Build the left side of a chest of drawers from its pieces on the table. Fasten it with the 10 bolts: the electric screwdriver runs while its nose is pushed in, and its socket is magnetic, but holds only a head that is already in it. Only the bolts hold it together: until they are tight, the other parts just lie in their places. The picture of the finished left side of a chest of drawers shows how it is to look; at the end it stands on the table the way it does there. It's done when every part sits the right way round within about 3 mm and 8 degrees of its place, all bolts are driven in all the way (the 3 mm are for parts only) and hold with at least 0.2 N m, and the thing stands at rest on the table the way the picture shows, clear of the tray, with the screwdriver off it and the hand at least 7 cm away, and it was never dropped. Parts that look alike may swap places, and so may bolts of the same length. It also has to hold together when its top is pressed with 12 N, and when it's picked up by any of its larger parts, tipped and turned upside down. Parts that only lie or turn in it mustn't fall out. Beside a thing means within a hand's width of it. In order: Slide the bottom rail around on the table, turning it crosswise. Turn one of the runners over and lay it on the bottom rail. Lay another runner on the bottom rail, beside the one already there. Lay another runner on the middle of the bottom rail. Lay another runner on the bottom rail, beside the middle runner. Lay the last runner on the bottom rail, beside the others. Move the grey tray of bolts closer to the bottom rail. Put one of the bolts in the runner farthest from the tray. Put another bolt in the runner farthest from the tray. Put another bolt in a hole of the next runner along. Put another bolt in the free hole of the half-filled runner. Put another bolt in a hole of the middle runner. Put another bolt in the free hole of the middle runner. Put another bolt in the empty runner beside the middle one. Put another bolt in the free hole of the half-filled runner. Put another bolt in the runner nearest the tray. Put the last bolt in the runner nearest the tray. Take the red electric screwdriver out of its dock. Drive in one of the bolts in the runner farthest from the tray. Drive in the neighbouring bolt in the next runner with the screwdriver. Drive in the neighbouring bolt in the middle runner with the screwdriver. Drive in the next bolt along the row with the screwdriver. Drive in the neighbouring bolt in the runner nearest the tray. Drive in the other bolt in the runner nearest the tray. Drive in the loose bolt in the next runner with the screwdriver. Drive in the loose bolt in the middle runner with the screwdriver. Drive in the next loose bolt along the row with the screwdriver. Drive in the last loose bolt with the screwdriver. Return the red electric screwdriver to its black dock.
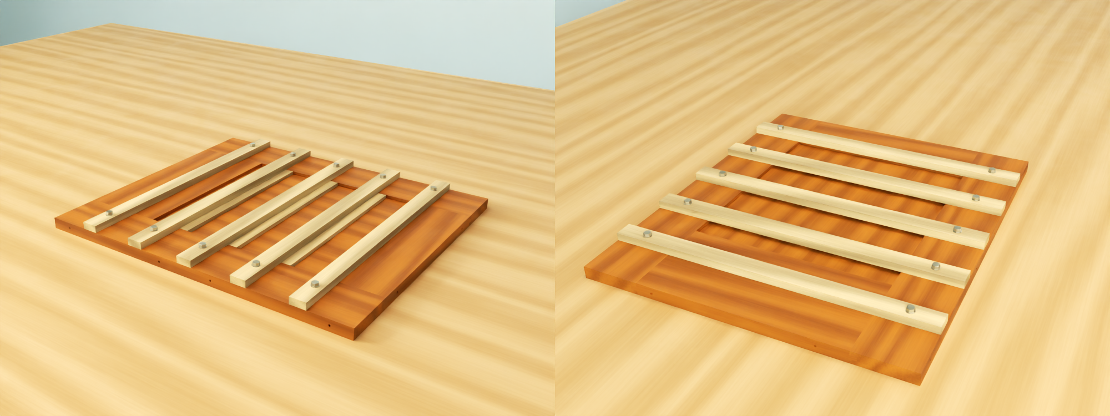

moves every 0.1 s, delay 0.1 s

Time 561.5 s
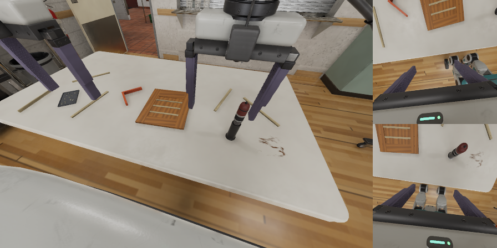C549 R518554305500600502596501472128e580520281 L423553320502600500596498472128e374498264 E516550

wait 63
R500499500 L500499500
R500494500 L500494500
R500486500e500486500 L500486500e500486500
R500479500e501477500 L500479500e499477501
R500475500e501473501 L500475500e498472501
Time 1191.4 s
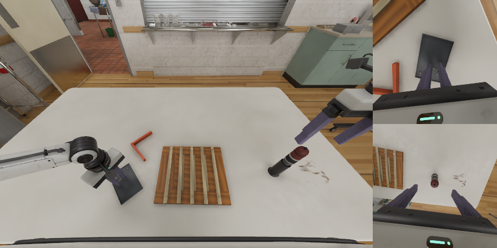C547 R601584307499600502600501499114e633542244 L424648299500600499454499411021e366556257 E500548

L499486500502492504500
L498489500503486508500
L497493500503481511500
L498495500503478513500
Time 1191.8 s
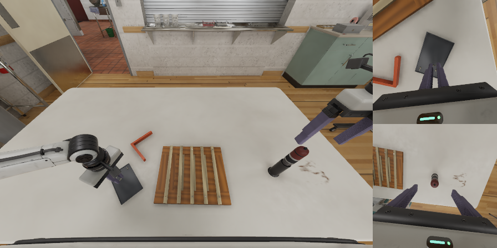C547 R601584307499600502600501499114e633542244 L424644298491600502468499405013e367556258 E500548

L498497500502477514500
L498498500501476514500
L498498500500475514500
L498498499498475514500
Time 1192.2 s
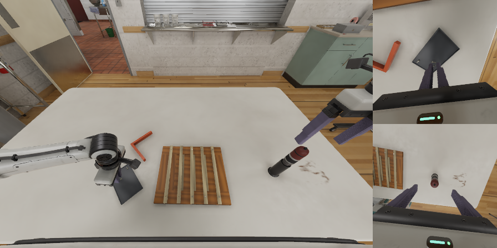C547 R601584307499600502600501499114e633542244 L423642298471596498504499400013e374561268 E500548

L498498499497476514500
L499499500496476514500e526503528
L499499500494476514500e527491531
L499499501493476513500e527486529
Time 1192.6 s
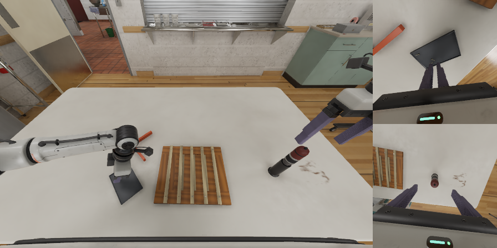C547 R601584307499600502600501499114e633542244 L422641298455586475545498411013e388564283 E500548

L500499501493476512500e526486526
L500500500492476511500e526487523
L500500501491476510500e526489520
L499500502490477509500e525493516
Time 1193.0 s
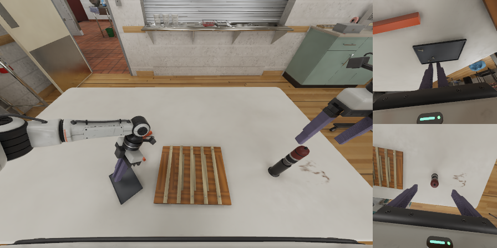C547 R601584307499600502600501499114e633542244 L422641299455573448574498433013e399558293 E500548

L499501502491479507500
L500501502493484505500e515506505
L500501501495490503500
hold
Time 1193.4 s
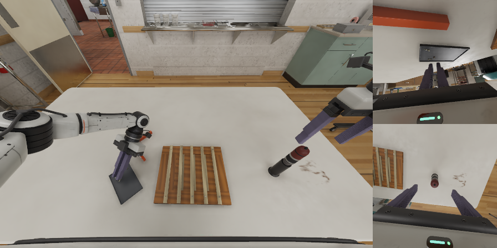C547 R601584307499600502600501499114e633542244 L421642299464563431588499453013e406559296 E500548

L500500500500499500500
hold
hold
hold
hold
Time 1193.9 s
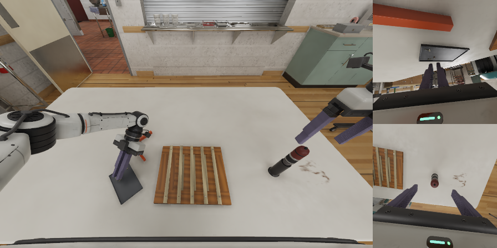C547 R601584307499600502600501499114e633542244 L421641299465562430589499454013e407560296 E500548

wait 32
L500501500
L500503500
L500505499
L501508499
L501511499
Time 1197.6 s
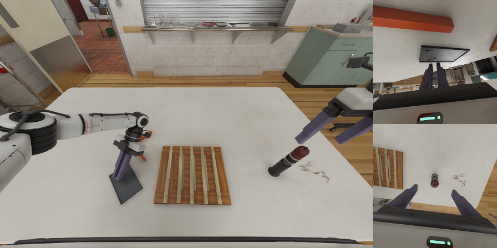C547 R601584307499600502600501499114e633542244 L421643299465562430589499455013e407561296 E500548

L501510499
L501508500
L500505500
L500503500
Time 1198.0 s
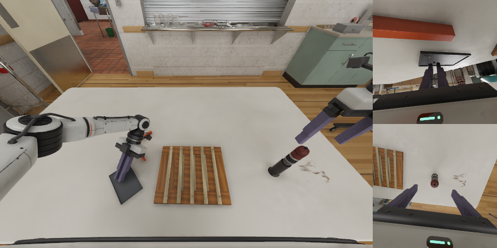C547 R601584307499600502600501499114e633542244 L422647299465562430589499454013e409563296 E500548

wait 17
L500500500500500500487
hold
hold
hold
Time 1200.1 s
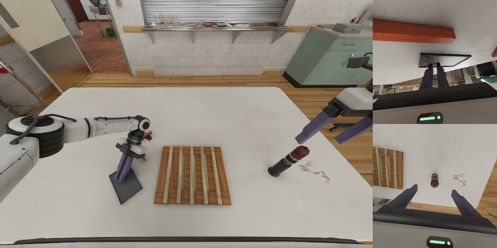C547 R601584307499600502600501499114e633542244 L422647299465562430589499454013e409564296 E500548

hold
hold
hold
L500496500
L501492500501501500500
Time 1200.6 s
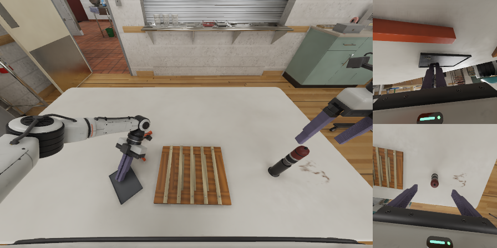C547 R601584307499600502600501499114e633542244 L422647299465562430589499454006e409564296 E500548

L505487498503503499500
L511483496505505496500
L520484494510509493500
L527487492514513490500
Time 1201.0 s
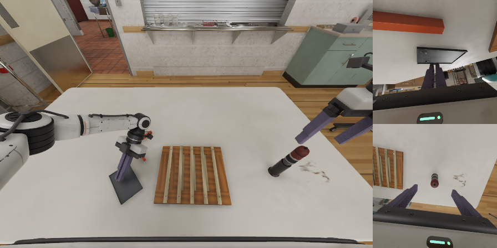C547 R601584307499600502600501499114e633542244 L425641298463568437586499449006e403557295 E500548

L532490490516516488500e485480496
L534491490516517486500
L535493490515517484500
L535495490513516483500
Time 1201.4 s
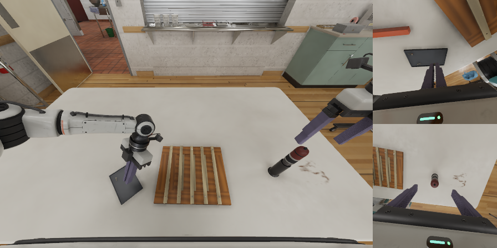C547 R601584307499600502600501499114e633542244 L437638294464585462573499431006e398551294 E500548

L535496491512517483500
L535498491512517482500
L535500491511517481500e489500493
L536501491509517480500
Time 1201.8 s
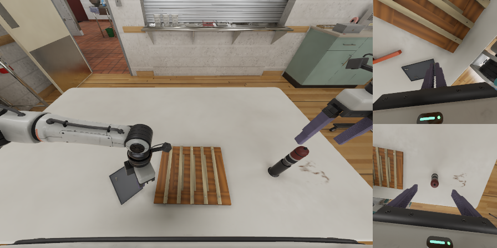C547 R601585307499600502600501499114e633542244 L453636290482597487552499415006e394550291 E500548

L536503492508517479500
L536505492507517478500
L536506492506517478500
L535507492505517478500
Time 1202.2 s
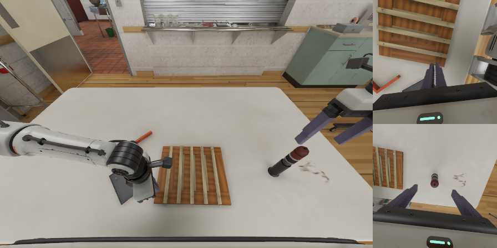C547 R601584307499600502600501499114e633542244 L469637286511599501528498404006e389553287 E500548

L534507493503516479500e488510487
L531507493502514481500
L523506495501510486500
L514504497500506491500
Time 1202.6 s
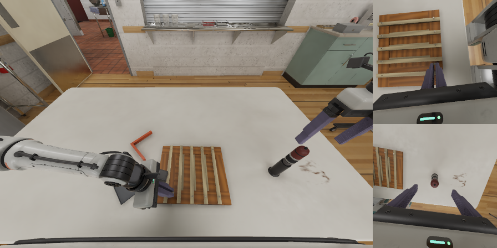C547 R601584307499600502600501499114e633542244 L485639283543590500501499400006e384558281 E500548

L506502499500503496500
hold
hold
hold
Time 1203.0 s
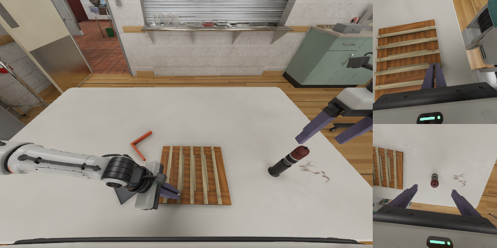C547 R601584307499600502600501499114e633542244 L487640282548588498497499400006e384559281 E500548

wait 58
L500502500
L500504500
L500506500
L500507500
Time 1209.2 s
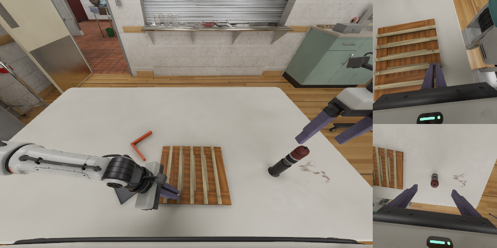C547 R601584307499600502600501499114e633542244 L487641282548588498497499400006e384559281 E500548

L500507501
L500505501
L500503500
L500502500
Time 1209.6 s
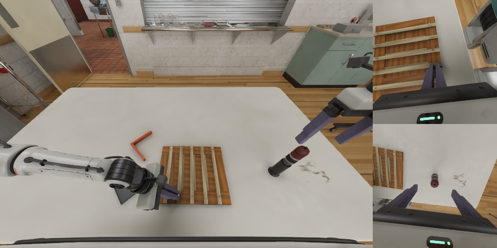C547 R601584307499600502600501499114e633542244 L487644282548588498497499400006e384561281 E500548

L500502500
L500502500
L500502500
L500503500
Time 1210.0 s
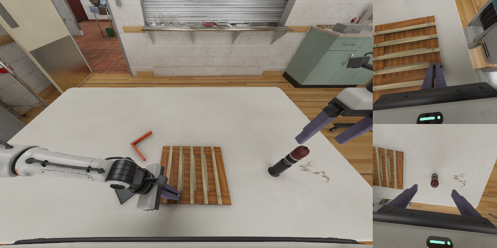C547 R601584307499600502600501499114e633542244 L487645282548588498497499400006e384561281 E500548

hold
L500502500
hold
hold
